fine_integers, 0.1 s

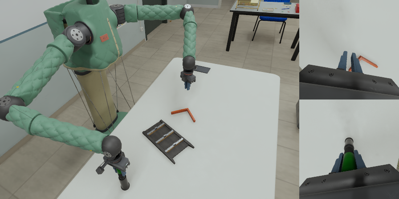R 660 -694 150, 0 2 -100, -100 0 0, 31. L 726 82 132, 0 -1 -100, 87 -49 0, 14. Camera 1070 -1028 1011, -40 65 -65, 88 46 -8
66039,-69386,14989,-22161,22073,130,3078,72566,8159,13185,27052,15855,-72,1363

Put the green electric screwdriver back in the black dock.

65972,-69323,14904,-22173,22086,129,5978,72568,8153,13180,27046,15861,-63,1363
